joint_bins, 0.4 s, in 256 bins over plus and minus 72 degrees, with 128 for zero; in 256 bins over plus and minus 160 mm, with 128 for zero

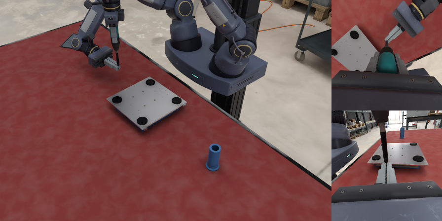R joints 11 57 -11 78 52 95 37, 484 -123 94, -26 95 -17, 96 27 0, 2. L joints -42 52 1 55 -16 88 9, 481 -112 242, 0 1 -100, -58 -81 0, 35. Torso joints 429. Base. Camera 1029 912 872, -46 -58 -67, -79 62 0

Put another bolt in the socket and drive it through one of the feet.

128 128 128 128 128 128 128 39 128 128 128 128 128 128 128 3 128 128 128 128
